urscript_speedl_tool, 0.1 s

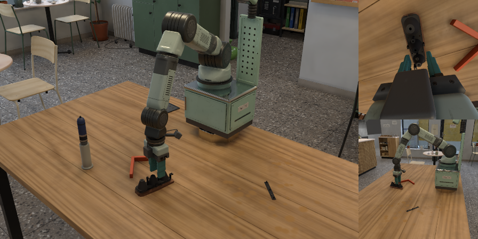R -94 820 1215, 0 100 0, -59 0 81, 42. Camera 883, -1 45 89, 100 1 0

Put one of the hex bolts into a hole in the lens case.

speedl(in_tool([-0.012, 0.128, -0.098, 0.04, -0.02, -0.20]), a=5)
rq_move(140)
